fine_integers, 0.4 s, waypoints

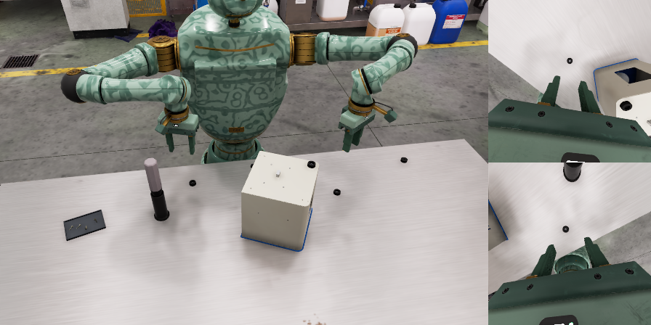R 396 -185 925, -1 -1 -100, -25 -97 1, 56. L 472 322 971, 0 -1 -100, 62 -78 1, 36. Base. Camera 1318 -65 1667, -75 6 -66, 8 100 0
39565,-18466,92514,31074,-4017,-105,5572,47216,32196,97094,29594,10313,-9,3641,0,0,0

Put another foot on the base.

38624,-17087,84199,30659,-6617,-9,3970,43059,40158,94009,26853,16372,-137,4310,-3,-3,0
